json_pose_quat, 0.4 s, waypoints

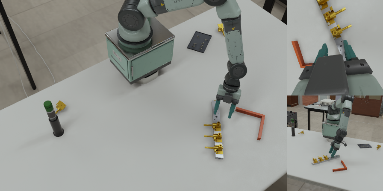R 471 115 71, 21 -31 -93, -80 -60 2, 53. Camera 962 -648 1276, -50 35 -79, 57 82 0
{"arm": {"position": [0.471, 0.115, 0.071], "rotation": [0.094, 0.878, -0.438, 0.168], "gripper": 0.053}}

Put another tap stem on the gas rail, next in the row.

{"arm": {"position": [0.429, 0.212, 0.114], "rotation": [0.238, 0.920, -0.280, 0.136], "gripper": 0.056}}
